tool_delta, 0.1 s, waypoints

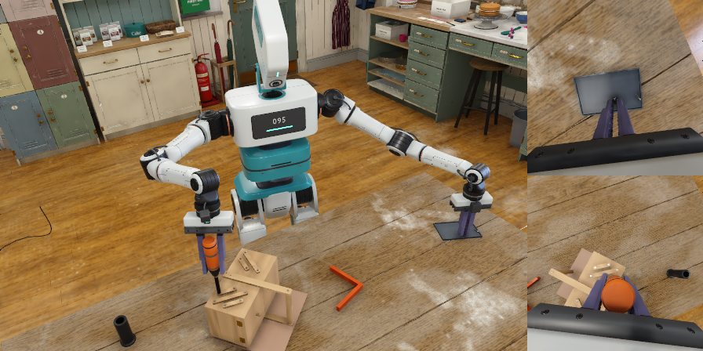R -206 835 820, -2 96 -28, -100 0 7, 37. L 670 1075 1175, 0 100 0, 100 0 4, 10. Base. Camera 1854, -4 55 84, 100 8 0

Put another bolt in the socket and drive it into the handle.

R498500507500499500464 L498501505500500498501 B500500500
